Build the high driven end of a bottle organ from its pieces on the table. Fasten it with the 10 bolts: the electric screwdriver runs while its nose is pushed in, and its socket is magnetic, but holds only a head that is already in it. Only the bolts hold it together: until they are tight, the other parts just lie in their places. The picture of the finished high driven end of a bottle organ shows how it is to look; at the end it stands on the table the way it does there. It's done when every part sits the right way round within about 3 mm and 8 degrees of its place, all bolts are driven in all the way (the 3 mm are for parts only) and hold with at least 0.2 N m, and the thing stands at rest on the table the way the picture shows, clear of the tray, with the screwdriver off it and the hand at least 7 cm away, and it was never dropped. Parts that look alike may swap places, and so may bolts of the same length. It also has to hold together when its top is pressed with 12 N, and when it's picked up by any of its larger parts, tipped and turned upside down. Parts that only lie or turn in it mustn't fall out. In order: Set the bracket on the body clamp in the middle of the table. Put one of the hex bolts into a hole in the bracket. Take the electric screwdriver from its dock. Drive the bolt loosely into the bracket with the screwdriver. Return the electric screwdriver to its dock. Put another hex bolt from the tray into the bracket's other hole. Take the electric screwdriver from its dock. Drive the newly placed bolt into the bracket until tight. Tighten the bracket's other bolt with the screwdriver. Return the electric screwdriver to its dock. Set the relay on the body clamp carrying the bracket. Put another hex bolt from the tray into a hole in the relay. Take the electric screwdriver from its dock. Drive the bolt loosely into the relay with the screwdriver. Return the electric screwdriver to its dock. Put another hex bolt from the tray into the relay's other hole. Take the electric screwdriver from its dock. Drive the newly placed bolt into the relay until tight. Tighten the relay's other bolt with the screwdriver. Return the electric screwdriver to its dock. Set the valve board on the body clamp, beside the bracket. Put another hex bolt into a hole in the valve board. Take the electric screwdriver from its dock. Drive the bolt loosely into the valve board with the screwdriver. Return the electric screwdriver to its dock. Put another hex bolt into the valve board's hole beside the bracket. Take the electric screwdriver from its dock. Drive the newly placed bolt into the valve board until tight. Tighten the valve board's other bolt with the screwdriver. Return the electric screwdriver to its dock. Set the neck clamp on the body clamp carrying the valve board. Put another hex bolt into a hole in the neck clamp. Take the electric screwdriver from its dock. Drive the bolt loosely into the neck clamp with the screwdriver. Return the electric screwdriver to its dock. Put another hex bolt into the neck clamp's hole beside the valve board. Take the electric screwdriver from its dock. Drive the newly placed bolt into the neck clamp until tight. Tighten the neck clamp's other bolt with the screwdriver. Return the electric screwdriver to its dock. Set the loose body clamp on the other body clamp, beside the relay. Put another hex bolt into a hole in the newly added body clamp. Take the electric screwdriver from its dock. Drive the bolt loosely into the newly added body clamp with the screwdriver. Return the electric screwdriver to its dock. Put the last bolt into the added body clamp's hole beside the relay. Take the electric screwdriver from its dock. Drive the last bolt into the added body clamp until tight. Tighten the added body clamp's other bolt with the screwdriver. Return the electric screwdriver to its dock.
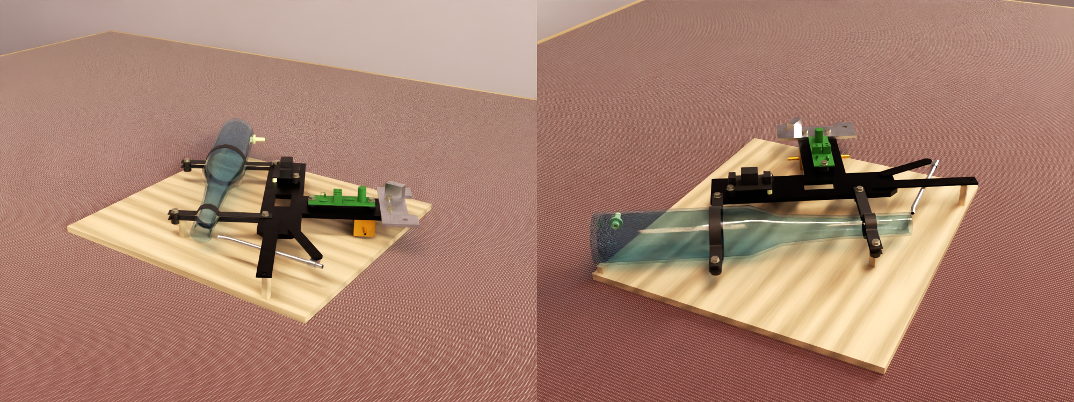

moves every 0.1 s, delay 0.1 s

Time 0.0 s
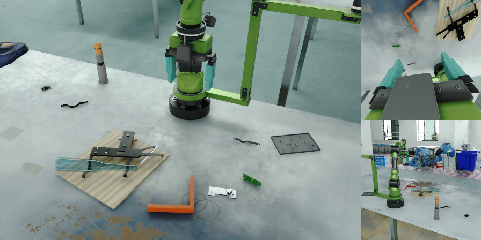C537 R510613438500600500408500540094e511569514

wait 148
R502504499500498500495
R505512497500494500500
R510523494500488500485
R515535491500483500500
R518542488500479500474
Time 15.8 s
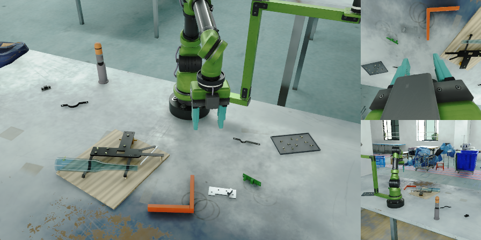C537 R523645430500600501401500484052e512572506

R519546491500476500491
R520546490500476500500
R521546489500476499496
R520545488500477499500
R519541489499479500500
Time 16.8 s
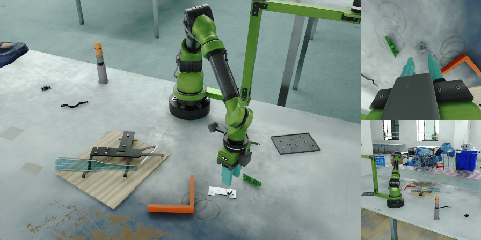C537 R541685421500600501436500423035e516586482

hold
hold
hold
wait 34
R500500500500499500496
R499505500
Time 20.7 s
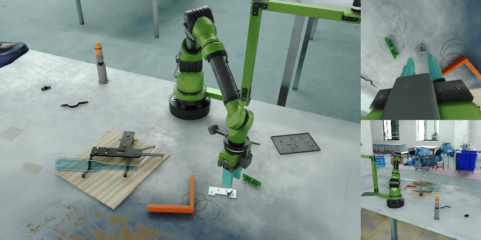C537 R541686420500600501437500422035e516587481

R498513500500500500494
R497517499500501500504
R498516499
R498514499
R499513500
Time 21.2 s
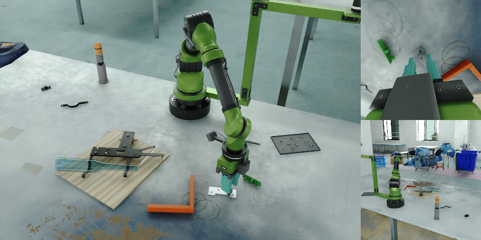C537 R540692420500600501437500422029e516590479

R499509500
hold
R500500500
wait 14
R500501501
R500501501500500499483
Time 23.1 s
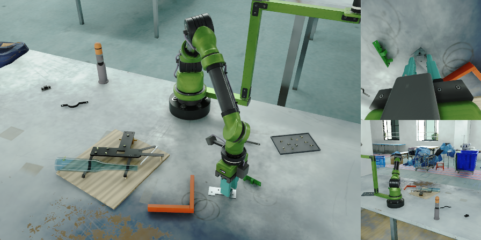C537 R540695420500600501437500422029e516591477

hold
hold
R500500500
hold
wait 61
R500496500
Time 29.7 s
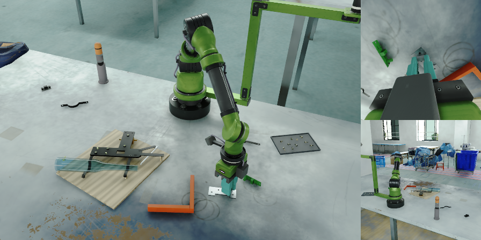C537 R540696420501600501437501422017e516591477

R501486500500501500500
R497477502500505500500
R489474507500513500500
R479473514500521500500
R472470522500528500500
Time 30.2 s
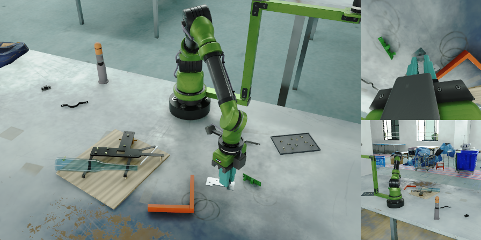C537 R537686422501600500427501431017e515586482

R466470526500533500500
R463473527500537500500
R460478529501539500500
R459483530501540500500
R458487532500541499500
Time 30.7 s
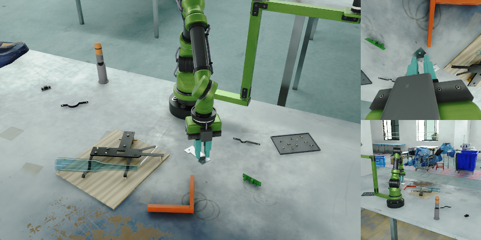C537 R517672436501600499401501489017e511574500

R459490533500541499500
R460493532501541500500
R460496531501542500500
R460498531500542500500
R459500531500541500500
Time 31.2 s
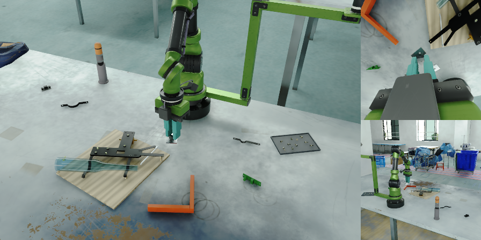C537 R498668451501600499417502556017e509569516

R459503531500541499500
R460507532500541499500
R460510531501541499500
R459513529501541499500
R460516528500539500500
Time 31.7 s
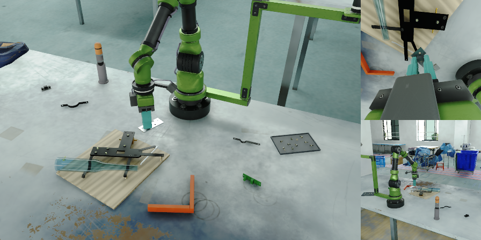C537 R476670467501600498480502598017e507568523

R463520528500537500500
R467522526500533500500
R473522522500527500500
R479518516500521500500
R485513511500514500500
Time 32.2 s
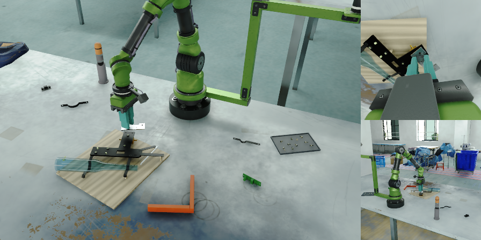C537 R456682482501600497546502589017e500569517

R491508507500508500500
R496503503500504500500
hold
hold
R501500500
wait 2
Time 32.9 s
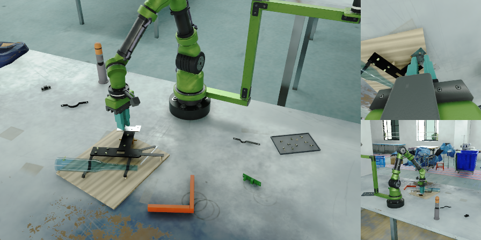C537 R452685484501600497556502583017e497571514

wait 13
R500501500
R499505499500499500500
R499508499
R499506499
hold
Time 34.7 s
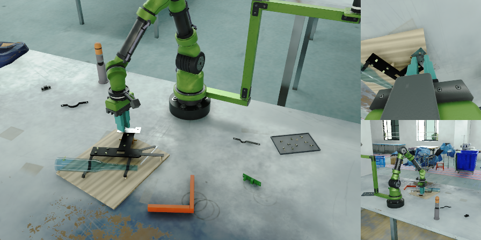C537 R452687484501600497555502583017e496571512

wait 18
R500501500
R501503500
R501503500
R500502500
hold
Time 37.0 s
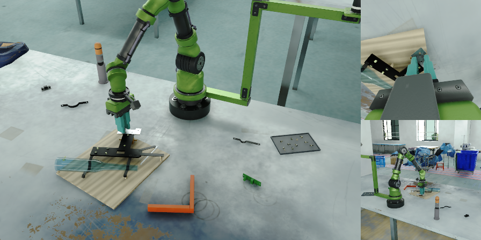C537 R452688484501600497555502583017e496572512

hold
R500502500501500500515
R500501500501500500507
R500501500500500500500
hold
hold
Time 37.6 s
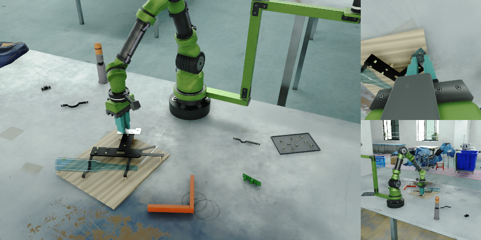C537 R452688484501600498556501583018e495572511

hold
R500499500
hold
hold
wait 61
R500498501
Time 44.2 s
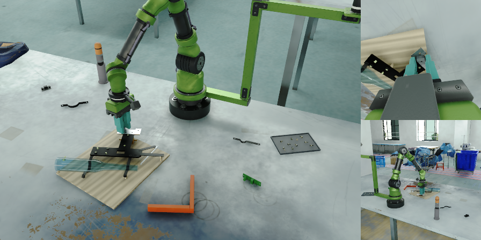C537 R452688484501600498556501583024e495572511

R500490501
R501483499500499500500
R504482493500496500500
R509487485500492500503
R516494472500486500500
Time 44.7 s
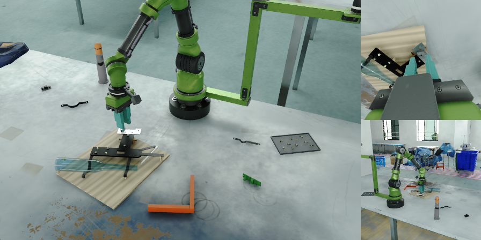C537 R453682482501600498552502585024e498570515

R522500462501481500497
R528502458501478501500
R532501460500478501496
R536501462499478500500
R539502464500478500500
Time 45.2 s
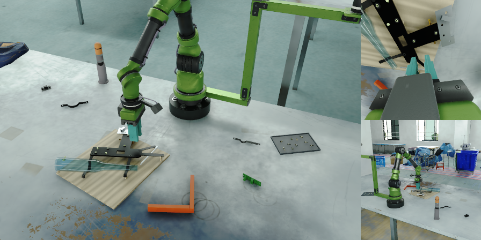C537 R466681464500600499522501598020e501571510

R541502466500479500500
R544502467500479500500
R546501470499479500500
R547500473499480500497
R548501477500481500500
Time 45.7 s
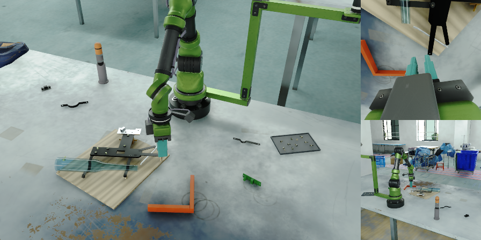C537 R491682446500600499479501598020e506573503

R549503480500480500496
R549503484500480500506
R549502488500481500500
R549500491500481500500
R549500493500481500500
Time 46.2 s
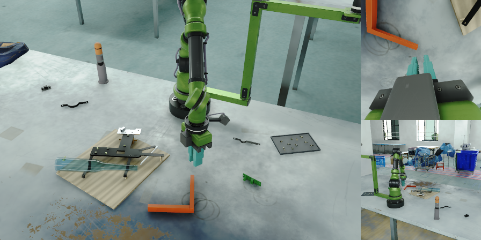C537 R518683437500600500445500584016e513576498

R551501497500481500500
R553501500500482500497
R554501504500482500507
R553501506500482500500
R552501508500482500500
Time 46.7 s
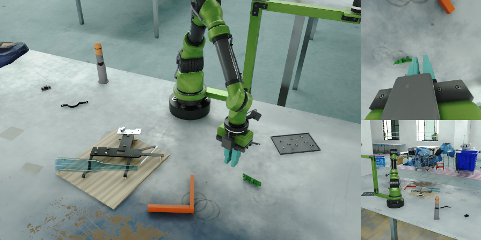C537 R546683438500600500420500560013e521578495

R551500510500482500500
R550500514500483500500
R548501518500483499500
R546501519500483499500
R545501520500483500500
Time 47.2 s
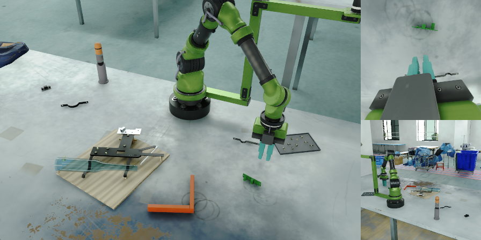C537 R570684444500600500406500534013e531581494

R545499525500483500500
R544499529500483500500e513505500
R542501530500484500500e510508494
R539503528500485500500e510510491
R533503525501487500500e509511491
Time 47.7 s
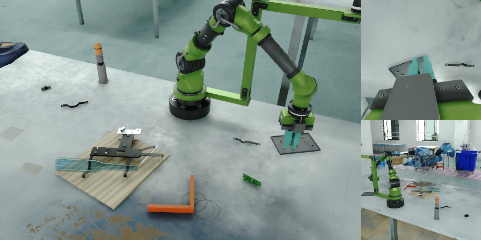C537 R595684460499600500400499500013e539584493

R526502521501490499500e507510491
R519501515500493499500
R513500510500495500500e503505496
hold
R501500501
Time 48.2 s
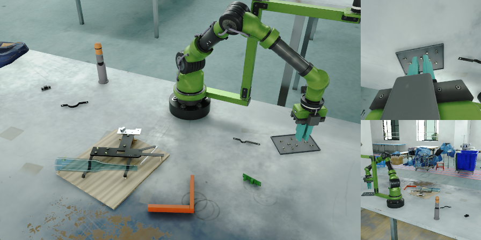C537 R606685469499600500401499485013e543588490

hold
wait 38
R500501501498499499503
R501504503493497498500e498496504
R501508505489496498500e499496504
R501513505489495498500e501499503
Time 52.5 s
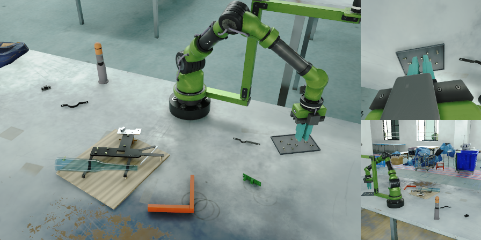C537 R607685470501600496401500483013e542587490

R501514505491496498503e503501500
R501513502495498499495
R500509499e502505494
R500505499
hold
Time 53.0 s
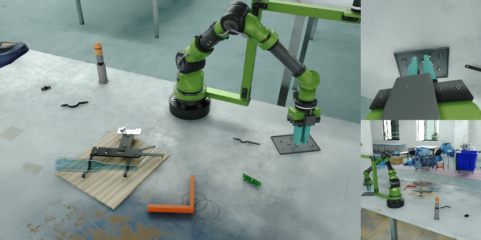C537 R607692471504598483402500478011e543588490

hold
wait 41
R500504500
R500508501
R500510502500499501500
R500508501
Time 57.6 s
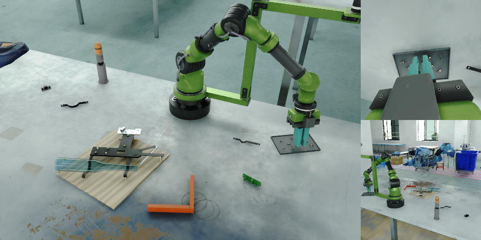C537 R607694471504599483402500478011e544589489

R500505500
hold
hold
hold
Re502497505
hold
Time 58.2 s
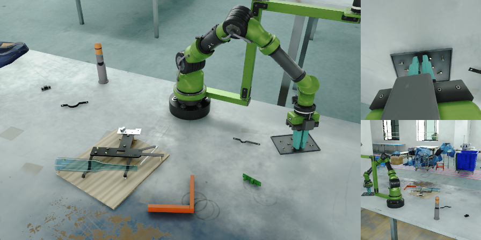C537 R607696471503599483403499477011e545591489

hold
hold
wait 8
R500502500
R500504500500499500500
R500504500
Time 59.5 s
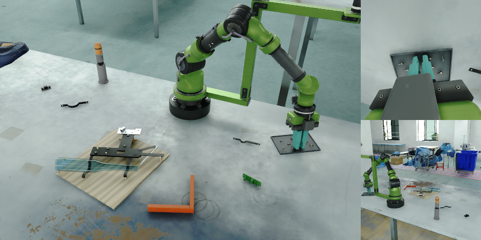C537 R607697471503599483403499477011e546590490

hold
R500502500
R500502500500500500489
hold
hold
R499501500
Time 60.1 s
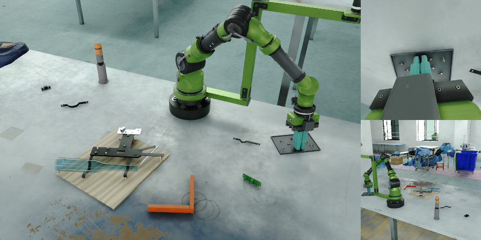C537 R607697471504599483403500476006e546590490

hold
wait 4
Re506495511
hold
hold
hold
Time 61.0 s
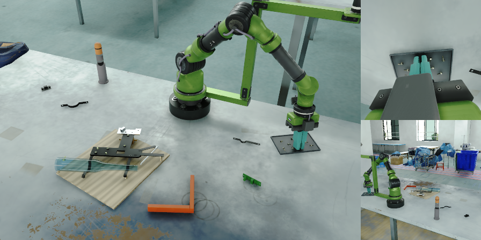C537 R607697471504599483403500476006e548589492

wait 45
R499498500
R499490500e492497498
R494483498500496500500
R482483493501488501500
R470486489502481502500
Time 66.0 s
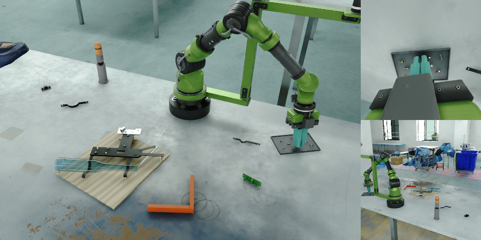C537 R606693471504599483403499474006e544587492

R461488485502475503500
R456489483503472503500
R454491482503471502500
R453493482502471502500
R453495483502470502500
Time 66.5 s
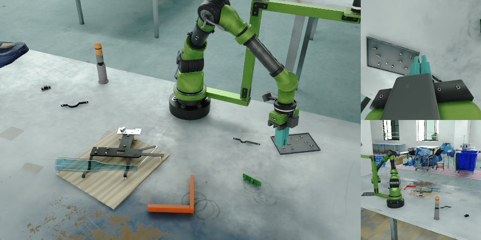C537 R588687464506599489421498439006e525581490

R453495483502470501500
R452496483502470501500
R452497483502470500500
R453498482501469500500
R454499482501469499500
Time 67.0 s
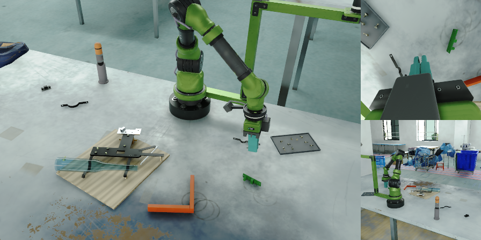C537 R560684453509600498470501405006e504580490

R455499482501470499500
R454500482501470498500e463514499
R453501482500470498500
R453503482500470497500
R455505482500471497500
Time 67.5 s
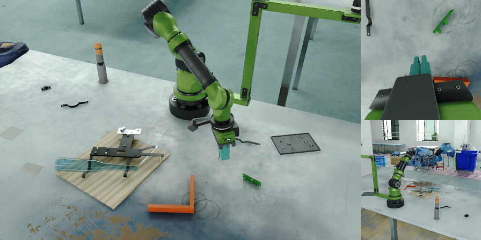C537 R536684443512599505525502403006e485586490

R460507483500474498500
R469509487500480498500
R479510492500487499500
R489511496500493499500
R496510499500497500500
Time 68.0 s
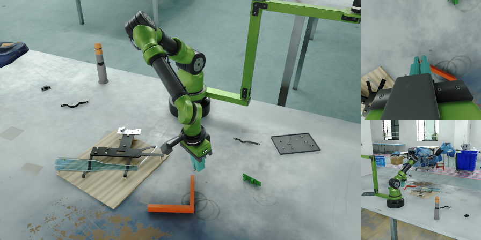C537 R518687436514598511560500420006e473595488

R499506500
hold
hold
hold
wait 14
R500503500500498500500
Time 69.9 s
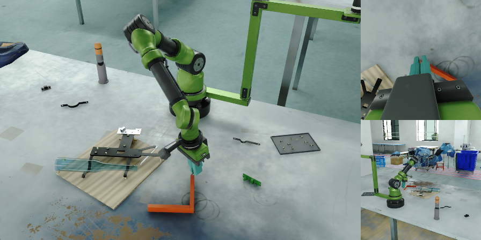C537 R516690435514598512563500423006e473596487

R500507502500495500500
R500505502500495500500
R500501501
hold
R500500500500500500515
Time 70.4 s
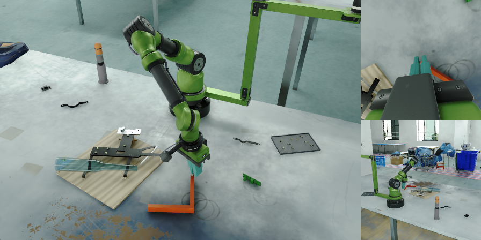C537 R516692436513598512568500426006e473597486

R500501500500500500506
hold
hold
hold
hold
hold
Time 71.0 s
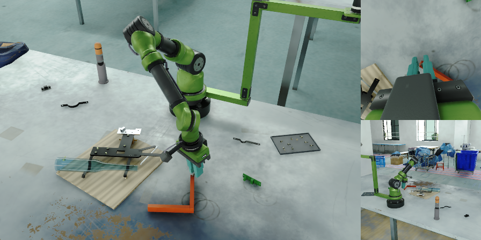C537 R516692436513598512568500426012e473597486

R500501500
hold
hold
hold
Re514488500
hold
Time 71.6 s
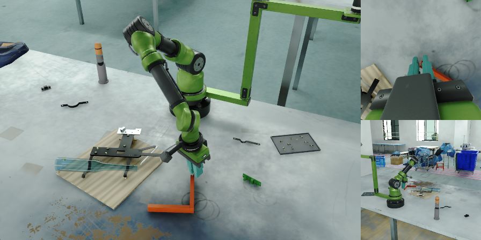C537 R516693436513598512568500426012e473597486

hold
hold
hold
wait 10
R500500500498500503500
R500500500495500506500
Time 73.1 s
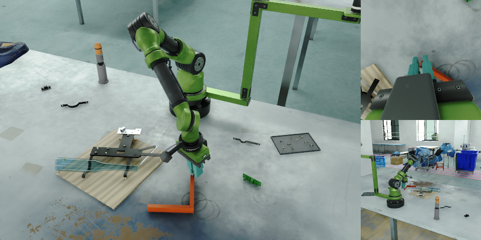C537 R516693436513598512568500426012e476595486

R500501500491499509500
R499501500489499512500
R499501499487499513500
R500501499487499514500
R500501500487499514500
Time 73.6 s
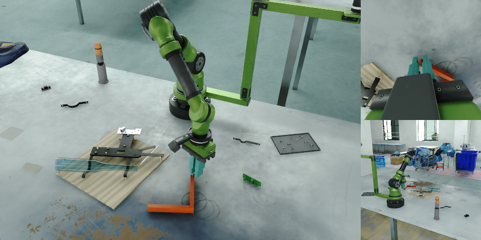C537 R516693435493599493569500427012e485587489

R499501500487499514500
R499501500487500514500
R499501499487500514500
R499501499487499514500
R499501499487499514500
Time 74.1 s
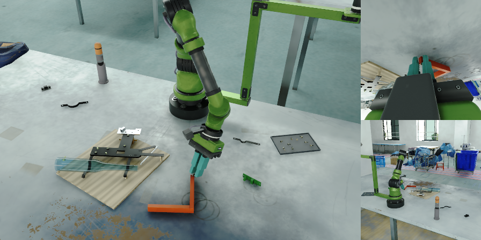C537 R515694435469590469570500429012e501581490

R500501499487499513500
R499502499487499513500
R499502499487500514500
R499501499487500514500
R499501499488499512500
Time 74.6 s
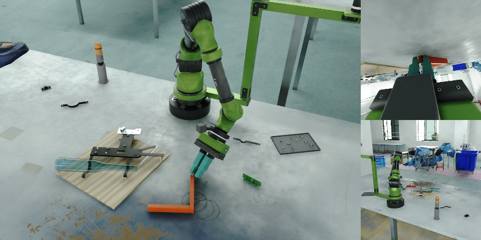C537 R515695435451572451571500430012e514584484

R499501499490499510500
R500501500493500507500
R500500500496500505500
R500500500498500503500
hold
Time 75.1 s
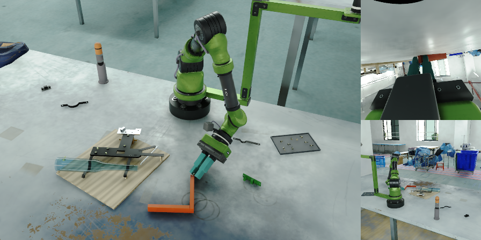C537 R514695434441553440572500430012e524591479

hold
hold
Re517496509
hold
hold
hold
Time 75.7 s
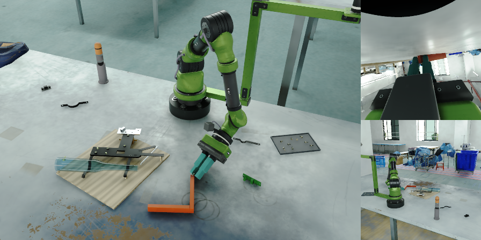C537 R515695434441553439572500430012e529590481

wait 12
R501500500
hold
hold
hold
hold
hold
hold
hold
R500500500500500500488
hold
hold
hold
